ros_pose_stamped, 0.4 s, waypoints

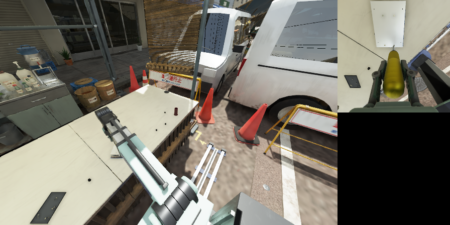R 603 -82 229, 0 1 -100, -78 -63 0, 35. Base. Head -54 39. Camera 6 101 871, 46 -63 -63, -81 -59 0
pose: {position: {x: 0.6030, y: -0.0816, z: 0.2289}, orientation: {x: -0.903, y: 0.430, z: 0.001, w: 0.003}}
gripper: {position: 0.0351}
base: {forward: 0.0000, left: 0.0000, turn_left: 0.000}
head: {pan: -0.942, tilt: 0.679}

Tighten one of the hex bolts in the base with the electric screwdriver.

pose: {position: {x: 0.6049, y: -0.0876, z: 0.2209}, orientation: {x: -0.902, y: 0.431, z: 0.001, w: 0.003}}
gripper: {position: 0.0000}
base: {forward: 0.0000, left: 0.0007, turn_left: 0.000}
head: {pan: -0.933, tilt: 0.680}
